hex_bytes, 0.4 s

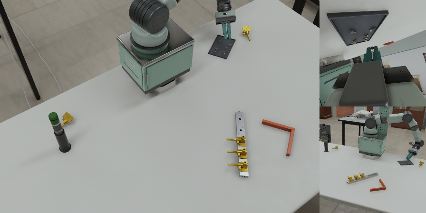R 325 1211 1367, 10 57 -82, 99 -17 0, 8. Camera 1276, 0 79 61, 100 0 0

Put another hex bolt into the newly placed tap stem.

5197F8A8984585BD86FFF
